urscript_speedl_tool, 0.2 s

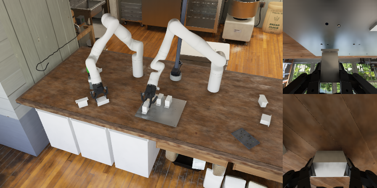R -346 1164 1410, 13 97 -21, 87 -1 50, 65. L 6 1133 1295, -29 60 -75, 93 -1 -37, 32. Camera 1190, -2 62 78, 100 3 0

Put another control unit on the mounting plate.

speedl(in_tool([0.000, 0.000, 0.000, 0.00, 0.00, 0.00]), a=5) # right
rq_move(89) # right
speedl(in_tool([-0.006, -0.010, 0.002, 0.06, 0.03, 0.00]), a=5) # left
rq_move(188) # left
